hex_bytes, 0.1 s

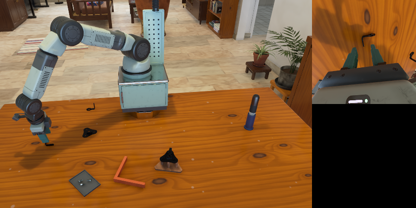R -522 742 878, -4 97 25, -14 -26 96, 40. Camera 817, -1 55 84, 100 1 0

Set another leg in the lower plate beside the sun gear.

7F980083B8007F780691C
